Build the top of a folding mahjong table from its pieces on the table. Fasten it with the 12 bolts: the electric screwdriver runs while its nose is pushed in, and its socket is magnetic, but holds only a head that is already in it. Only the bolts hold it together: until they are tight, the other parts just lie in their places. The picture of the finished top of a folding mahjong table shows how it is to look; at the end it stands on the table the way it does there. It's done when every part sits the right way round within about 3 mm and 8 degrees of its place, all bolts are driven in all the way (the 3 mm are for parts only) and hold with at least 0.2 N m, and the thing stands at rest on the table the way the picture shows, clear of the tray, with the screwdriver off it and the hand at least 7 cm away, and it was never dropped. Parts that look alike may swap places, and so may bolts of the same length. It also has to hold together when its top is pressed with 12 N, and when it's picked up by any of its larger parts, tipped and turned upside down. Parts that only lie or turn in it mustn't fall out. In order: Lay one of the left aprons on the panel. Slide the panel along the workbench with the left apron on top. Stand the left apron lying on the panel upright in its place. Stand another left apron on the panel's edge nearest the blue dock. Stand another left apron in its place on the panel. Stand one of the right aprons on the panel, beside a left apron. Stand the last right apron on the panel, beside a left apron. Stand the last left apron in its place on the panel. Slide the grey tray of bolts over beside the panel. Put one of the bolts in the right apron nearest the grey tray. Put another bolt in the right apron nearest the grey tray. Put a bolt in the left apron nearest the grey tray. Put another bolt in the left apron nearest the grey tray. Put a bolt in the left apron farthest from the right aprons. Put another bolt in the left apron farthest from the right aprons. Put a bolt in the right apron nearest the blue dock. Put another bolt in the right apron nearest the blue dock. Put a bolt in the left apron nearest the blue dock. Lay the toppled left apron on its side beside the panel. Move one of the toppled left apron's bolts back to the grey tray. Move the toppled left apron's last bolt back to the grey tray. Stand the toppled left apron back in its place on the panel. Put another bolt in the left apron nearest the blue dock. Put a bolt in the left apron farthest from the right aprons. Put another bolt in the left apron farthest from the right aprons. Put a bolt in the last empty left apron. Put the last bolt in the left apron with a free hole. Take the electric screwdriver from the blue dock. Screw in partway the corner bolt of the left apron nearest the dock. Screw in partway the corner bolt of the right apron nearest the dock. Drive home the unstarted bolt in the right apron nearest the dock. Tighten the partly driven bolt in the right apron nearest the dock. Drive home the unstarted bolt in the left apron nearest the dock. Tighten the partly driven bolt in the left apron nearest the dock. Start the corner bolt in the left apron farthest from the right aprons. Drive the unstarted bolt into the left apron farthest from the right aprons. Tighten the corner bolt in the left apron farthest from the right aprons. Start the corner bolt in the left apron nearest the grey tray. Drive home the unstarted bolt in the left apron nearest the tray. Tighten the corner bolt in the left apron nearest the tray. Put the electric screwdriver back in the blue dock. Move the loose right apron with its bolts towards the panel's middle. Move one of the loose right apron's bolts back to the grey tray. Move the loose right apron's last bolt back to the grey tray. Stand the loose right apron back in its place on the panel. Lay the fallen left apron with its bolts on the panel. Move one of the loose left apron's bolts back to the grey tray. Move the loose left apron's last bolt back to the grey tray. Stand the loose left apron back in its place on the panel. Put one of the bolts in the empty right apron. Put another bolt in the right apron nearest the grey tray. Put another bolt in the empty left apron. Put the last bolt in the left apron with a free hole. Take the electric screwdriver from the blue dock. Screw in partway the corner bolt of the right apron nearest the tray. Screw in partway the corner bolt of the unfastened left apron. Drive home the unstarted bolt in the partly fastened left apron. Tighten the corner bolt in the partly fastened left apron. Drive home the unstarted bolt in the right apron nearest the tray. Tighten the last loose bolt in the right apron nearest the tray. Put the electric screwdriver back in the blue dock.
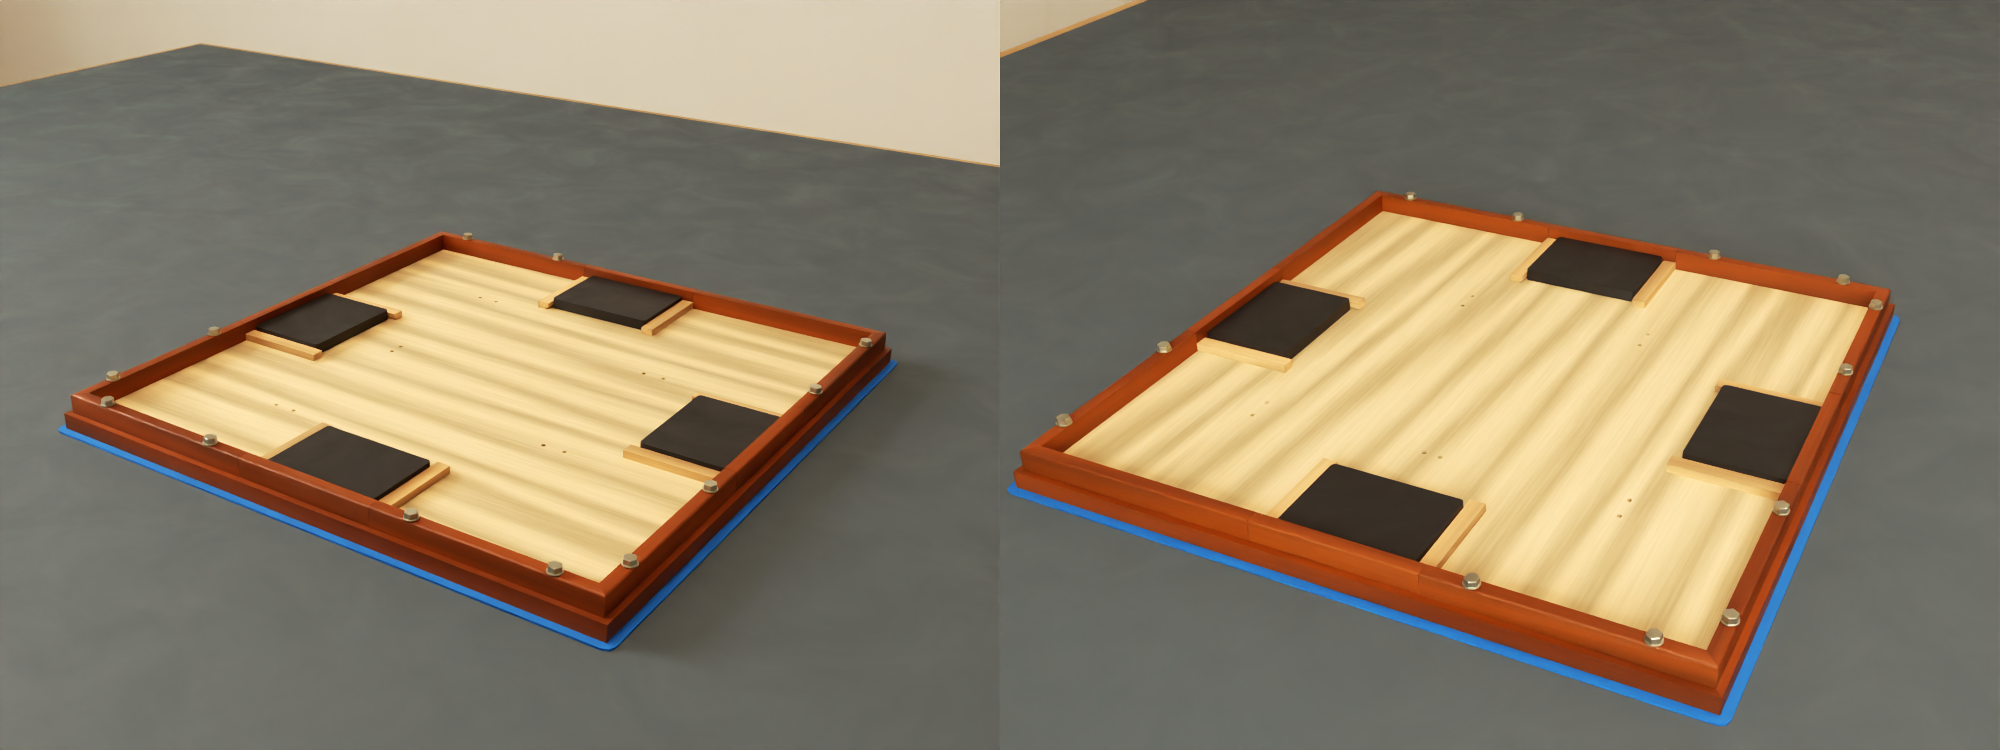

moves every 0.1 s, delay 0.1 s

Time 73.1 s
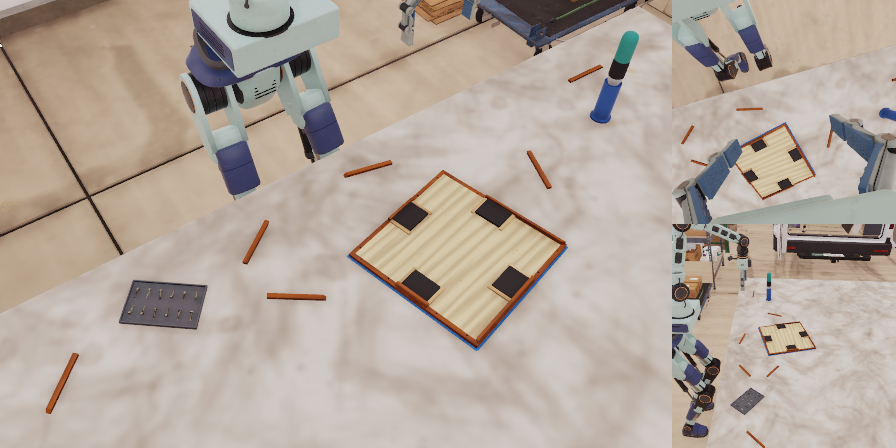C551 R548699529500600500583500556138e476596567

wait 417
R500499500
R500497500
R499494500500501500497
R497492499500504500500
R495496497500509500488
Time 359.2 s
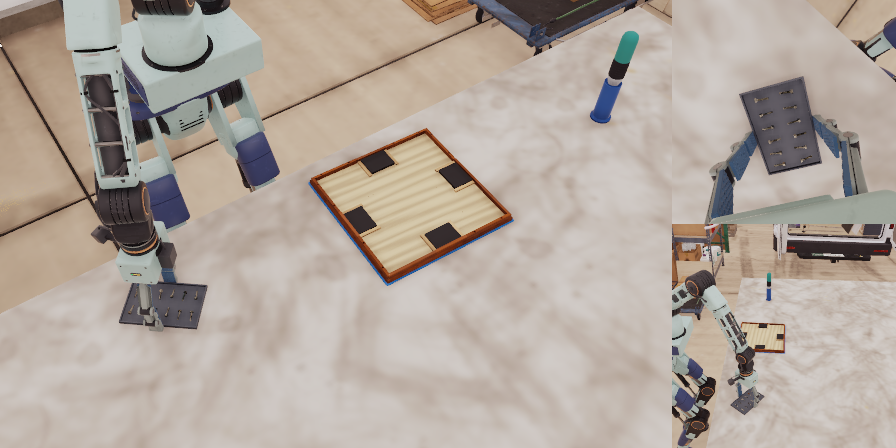C551 R417772423500600500509499600096e412630473

R508493502500503500500
R510493504499504500500
R514492506500505500500
R517492507500506500500
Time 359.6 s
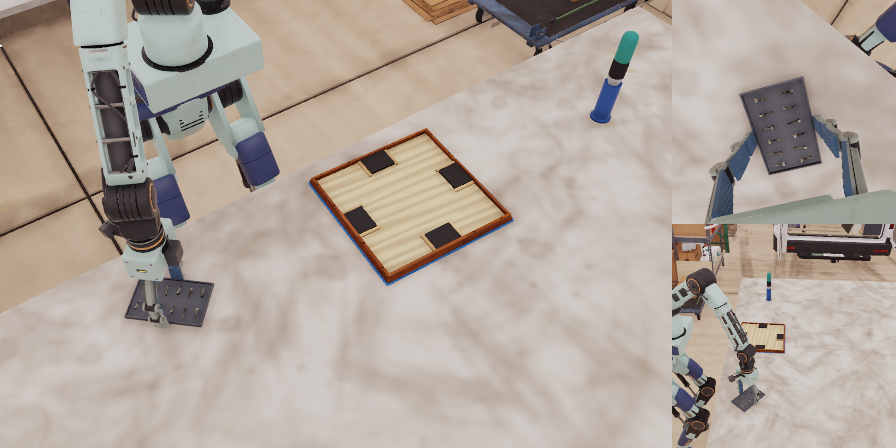C551 R421771424500600501515499599096e415628474

R520493509500507500500
R522496511500508500500
R526496512500510500500
R528496513500511500500
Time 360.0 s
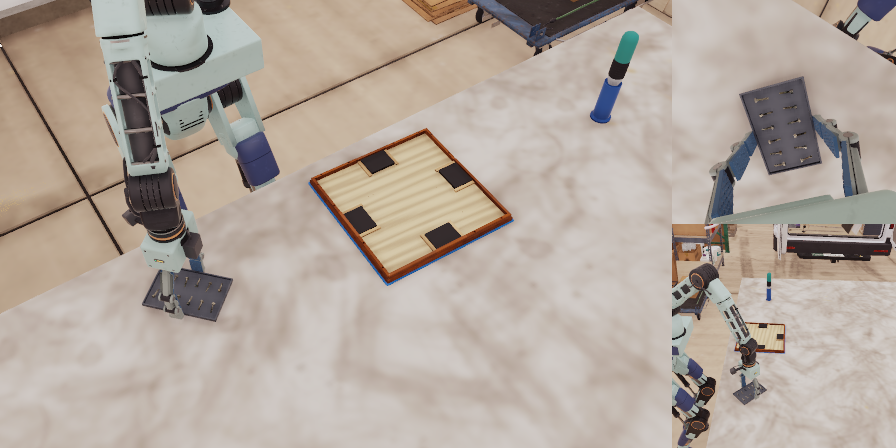C551 R430770428500600500525500597096e421626476

R530497513500511500500
R530498514501511500500
R530497514500511500500
R530497514500511500500
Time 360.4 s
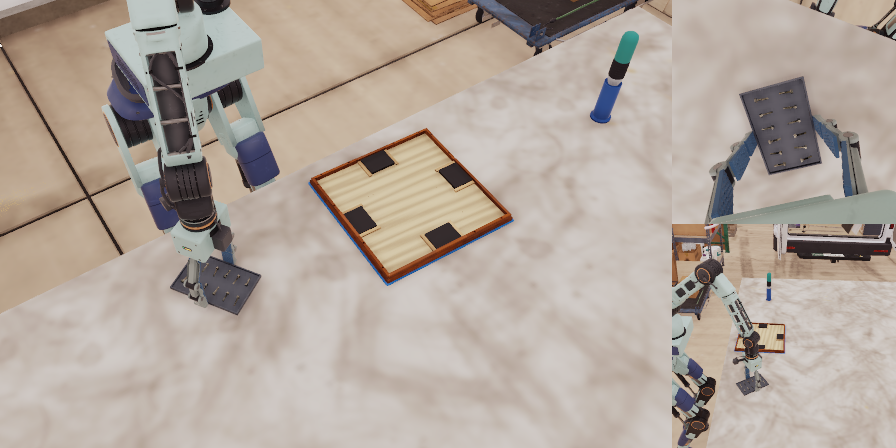C551 R443770434500600501542499591096e430625478

R530497515500511500500
R530497514500512500500
R530496513500512500500
R530497514500511500500
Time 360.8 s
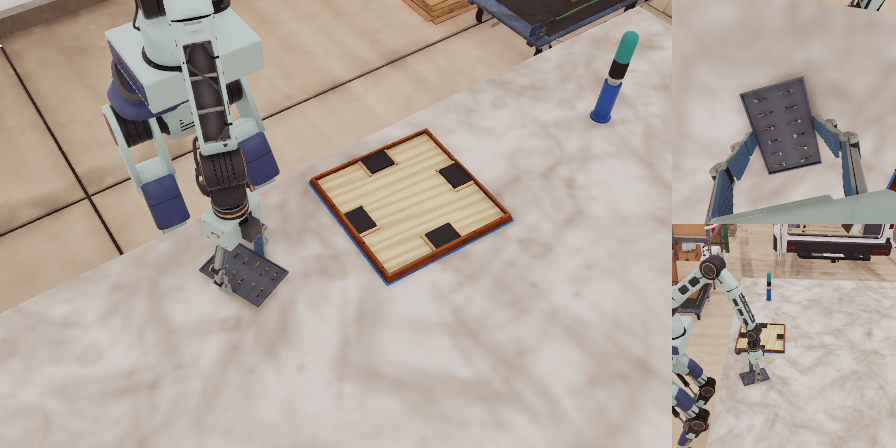C551 R455770440500600500558500582096e441624483

R530497513500511500500
R529497513500511499500
R528497512500510499500
R525498512500509500500e522502512
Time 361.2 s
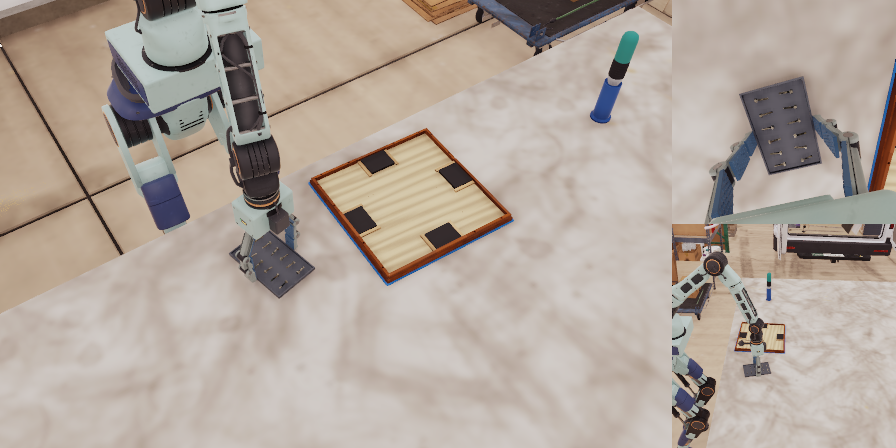C551 R468770446500600500571500571096e450624487

R523499511500509500500
R520499510500508500500
R516499508500506500500
R513499506500505500500
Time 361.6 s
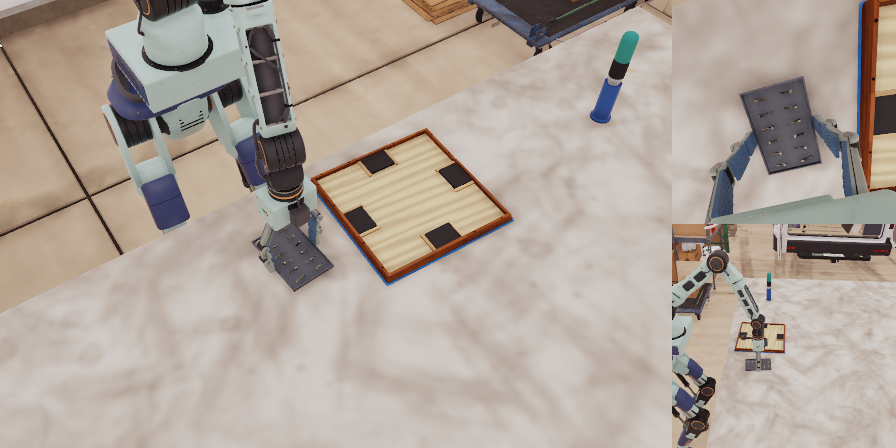C551 R478770450500600500579500561096e458625492

R510500505500504500500
R507500504
R504500502500501499500
R502500501
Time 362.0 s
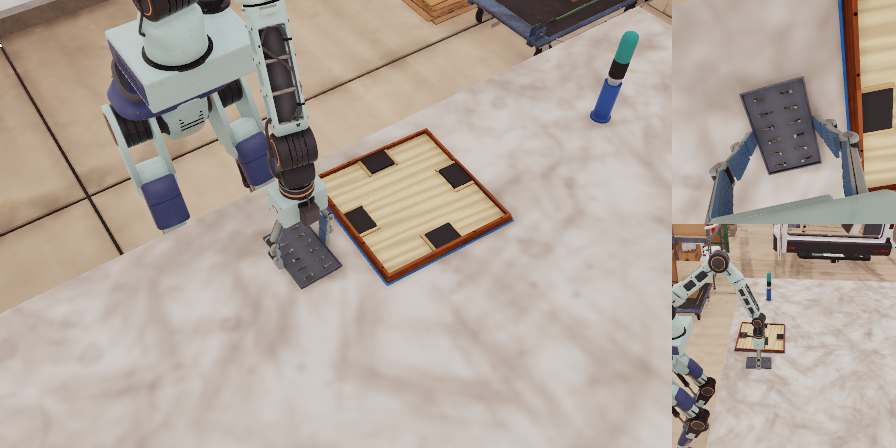C551 R482772452500600500582500557096e462626494

R500499500500501500500
R500499501
hold
hold
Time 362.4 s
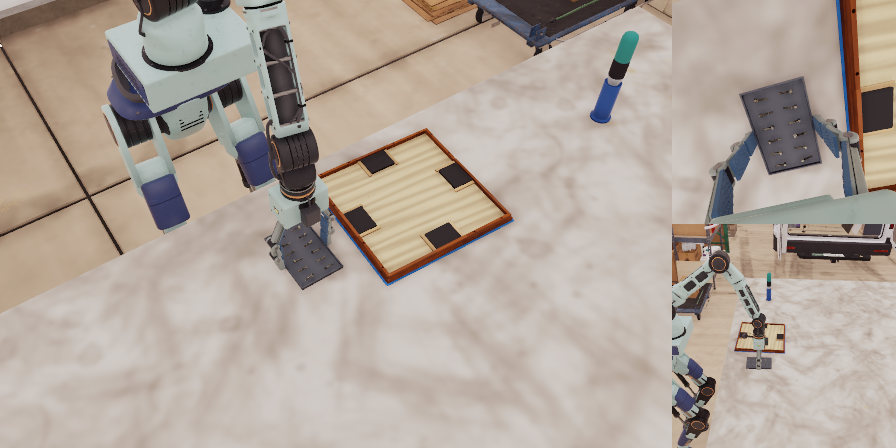C551 R482772452500600500583500556096e462627493

R500498500
hold
hold
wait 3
R500501500500500500514
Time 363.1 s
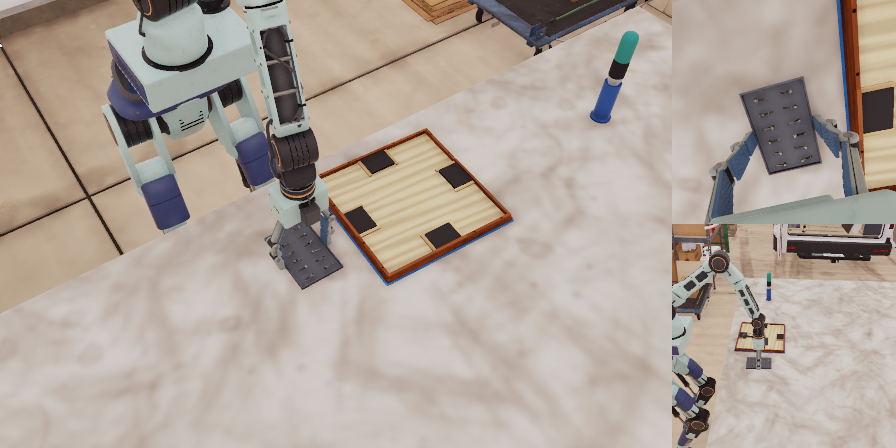C551 R482772452500600500583500556096e463627494

hold
hold
hold
hold
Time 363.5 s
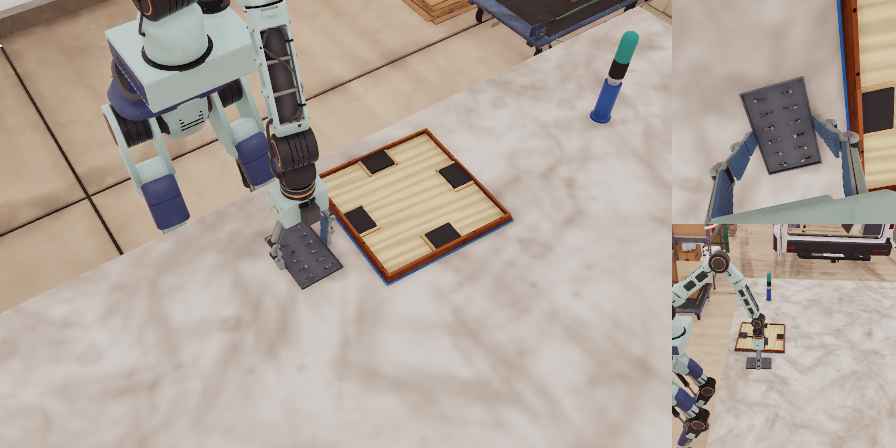C551 R482773452500600500583500556096e463627494

R499501500
hold
hold
hold
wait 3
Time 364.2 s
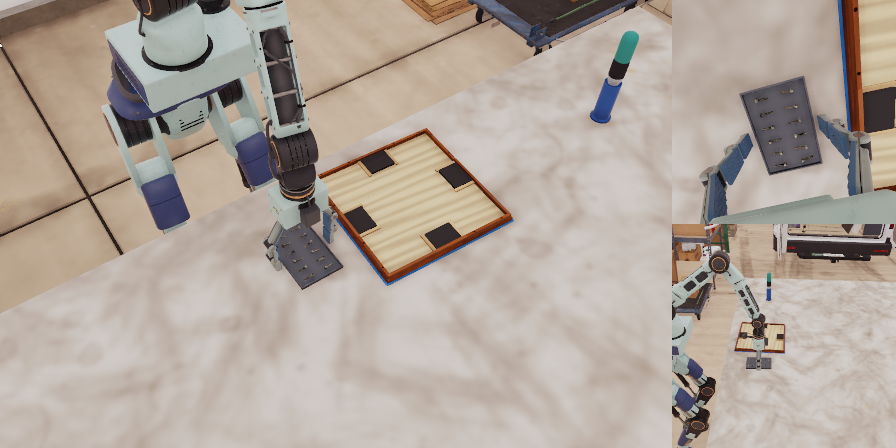C551 R482773452500600500583500556110e463627493

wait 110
R500499500
R500496500
R500493500501499500503
R501489500502497501503
R503486500504493503487
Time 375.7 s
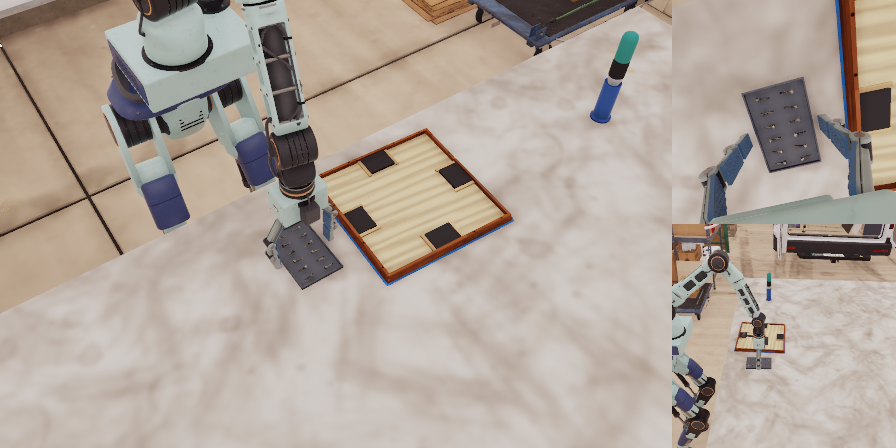C551 R482770452500600501582500558113e462626494

R505486500507486506500
R506490499510479509480
R507495499511474513500
R508497500512470516482
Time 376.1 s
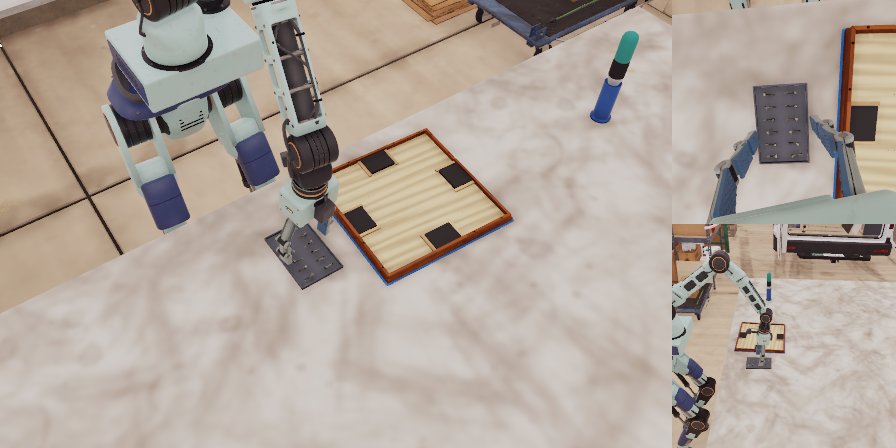C551 R484765452484598512562500579084e466630494

R509497500510469518500
R508498499508468519483
R508498499506468520500
R509499498504468520483
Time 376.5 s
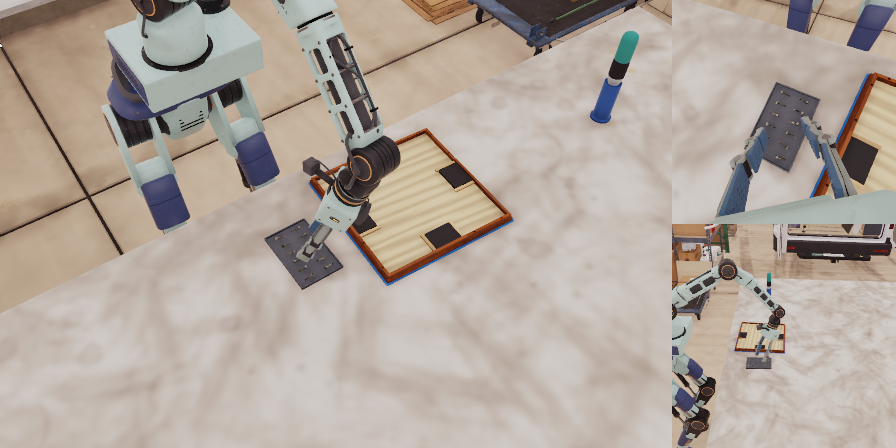C551 R487764452456589511524500597056e475640494

R509499498501468520500
R508499498498469520484
R508501498495470520500
R508503497494472517492
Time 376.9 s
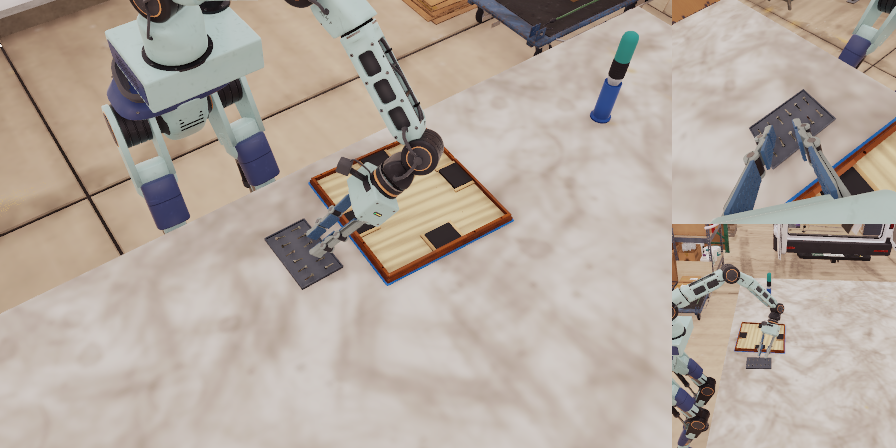C551 R491763451432572485478500598029e489652503

R507506498495478513500
R504508499496486509500
R502509499498493504500
R501507500499497501500
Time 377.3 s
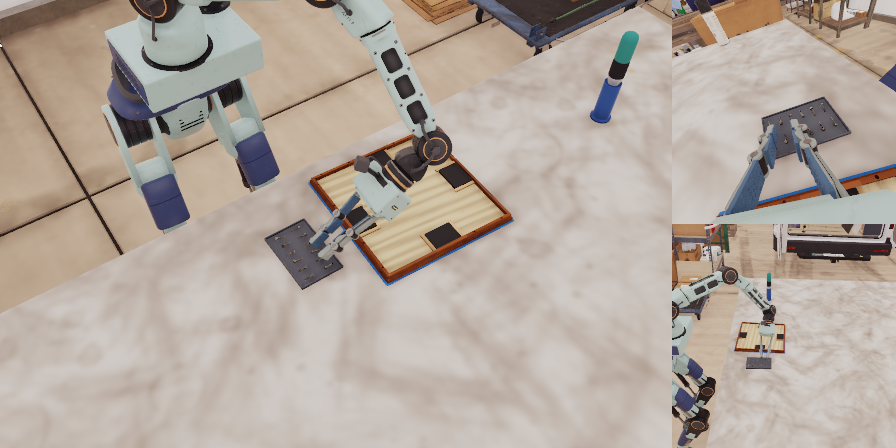C551 R493766450428558461452499588024e497660514

hold
hold
hold
hold
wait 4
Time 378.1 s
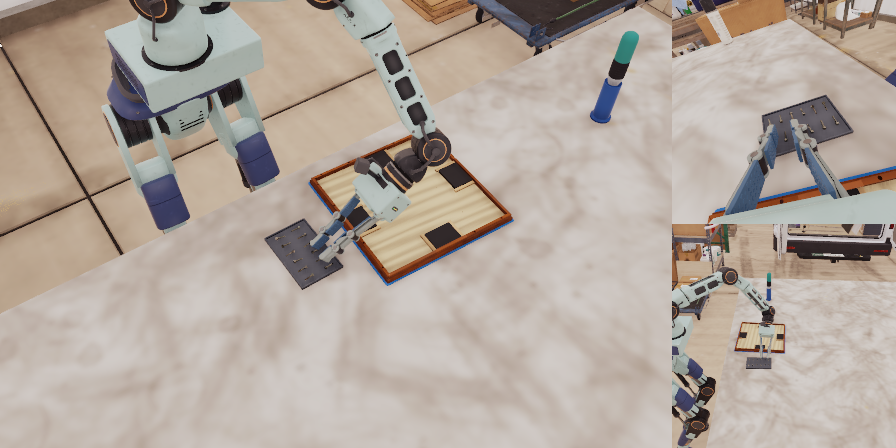C551 R493767450429557460450500587024e497662515

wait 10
R500501500500500500493
R500503499500501500500
R501505499500503500489
R501508499500503500500
R501508499500503500500
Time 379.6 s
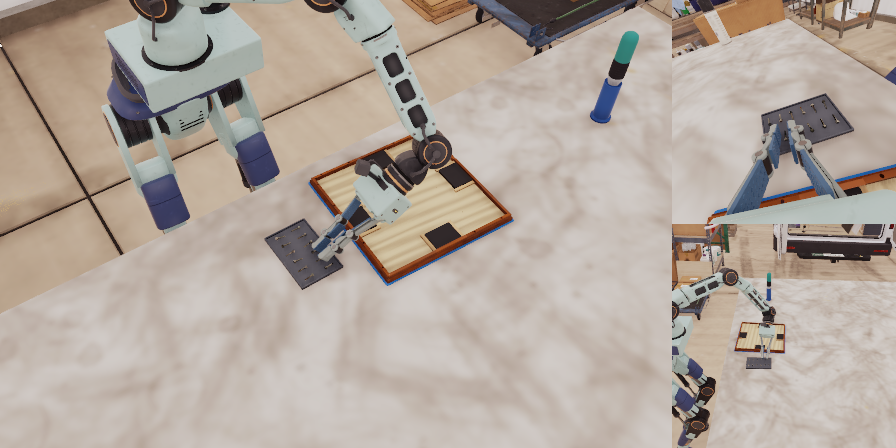C551 R494768450428557461452500588009e498663514

R501506499
R500504500
hold
hold
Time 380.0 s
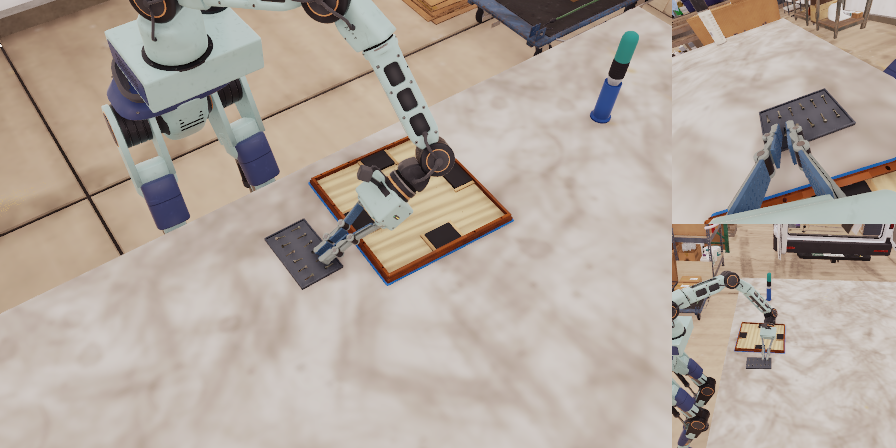C551 R494771450427557463455500589011e498667513

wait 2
R500502500501500500495
R500502500501500500495
R500502501500500500495
hold
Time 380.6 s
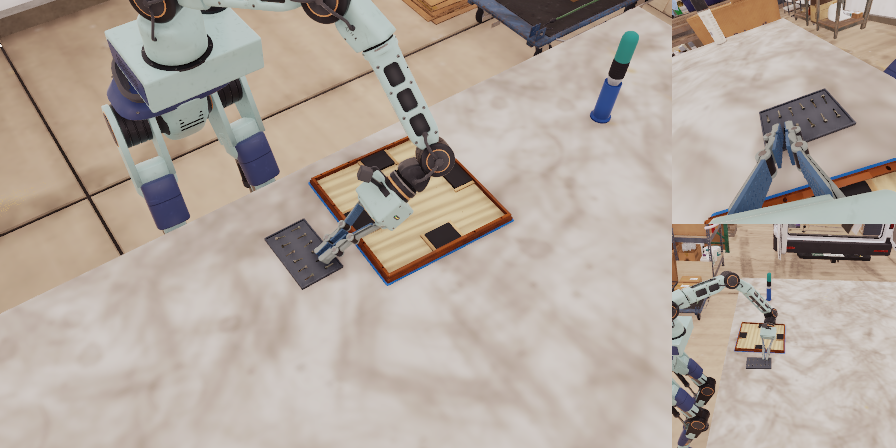C551 R494771449427557463455500589006e498667513

hold
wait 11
R500500501
R499497501
R499492501501500499500
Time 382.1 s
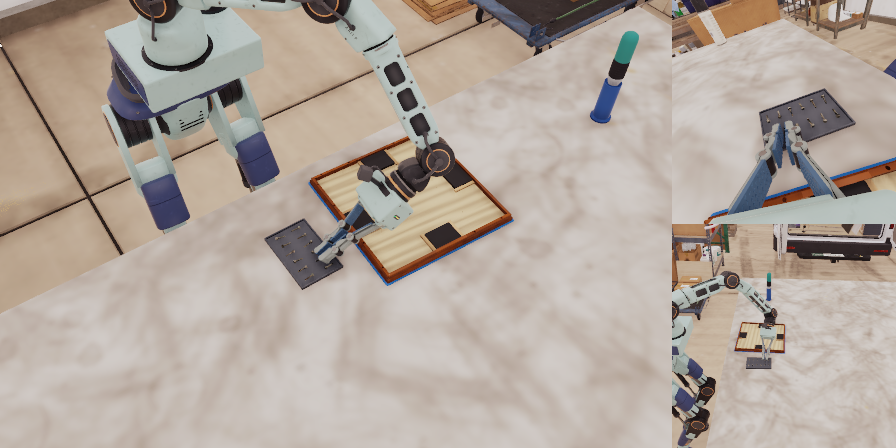C551 R494771450427557463455500589006e498667513

R500486501501500497500
R500484506504501491500
R499484512508502485500
R499486517511502478500e470438495
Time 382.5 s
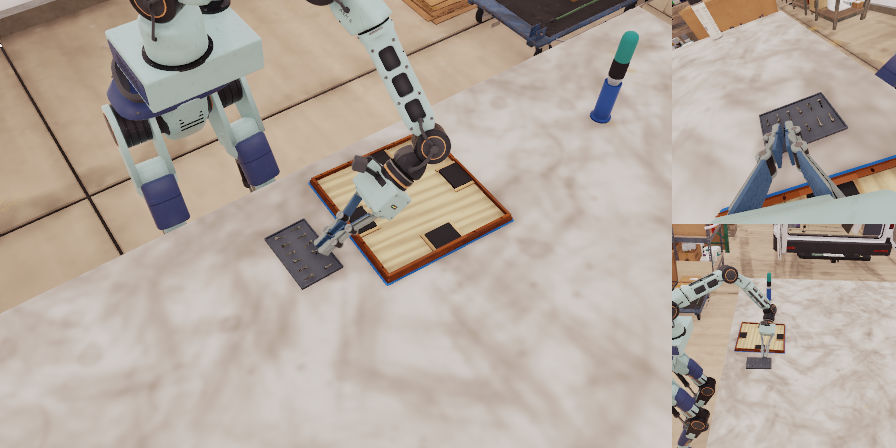C551 R494765452432565466455500589006e495658513

R499490522514503472500
R500491526515504468500
R500492527516504466500
R500493527516503465500
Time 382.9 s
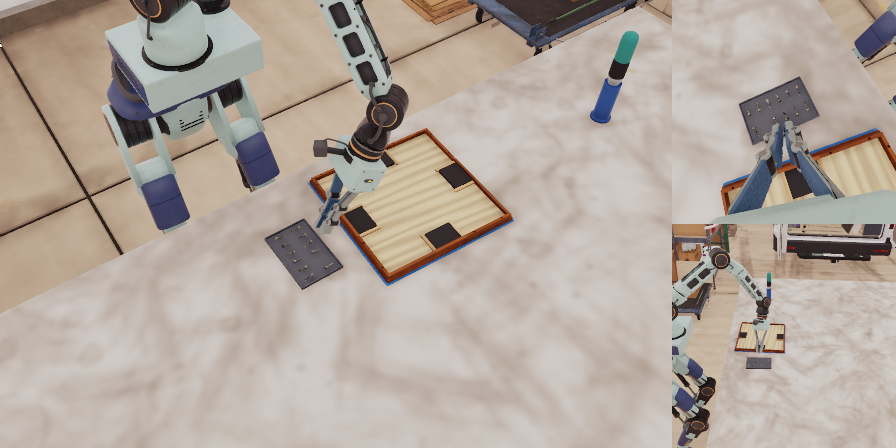C551 R493761462465592484459500591006e478631509

R500494525515503466500e431466474
R500496521513503470500e439480474
R501498518511503474500e445491472
R500500516510502477500
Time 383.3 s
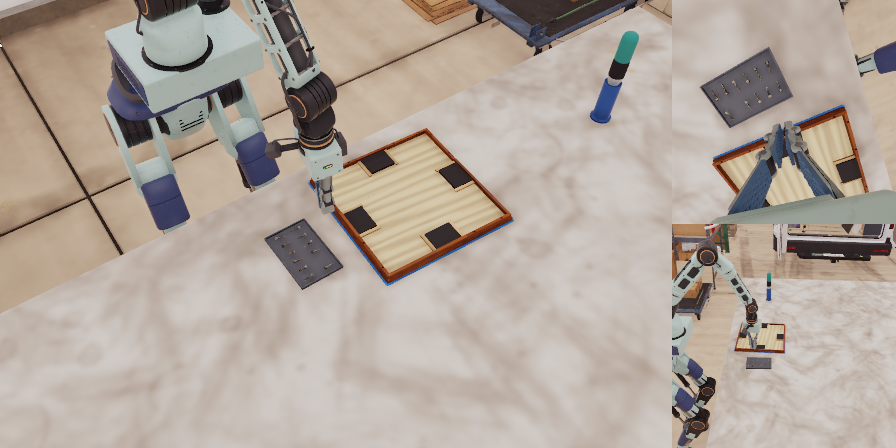C551 R494759473515599506463500593006e446614497

R500503515509502479500e438512459
R500506514508502480500
R501509509506501485500
R501511504504500491500
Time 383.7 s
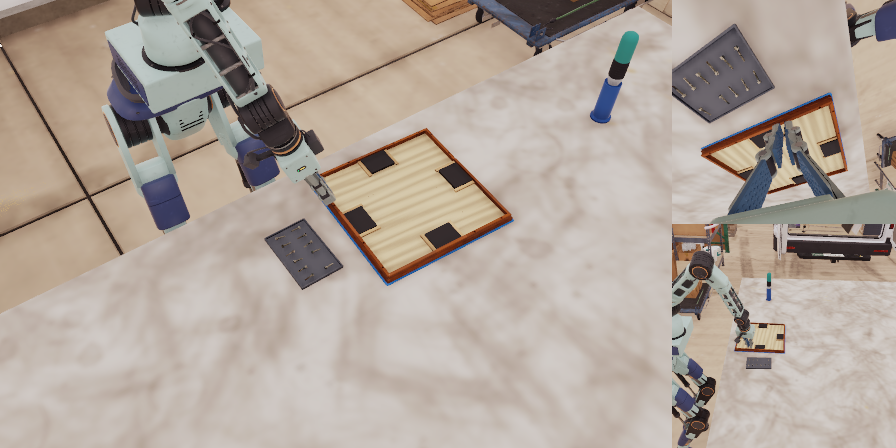C551 R493760478539591514466500594006e427619484

R502511502502500496500
R501508501
R500504500
hold
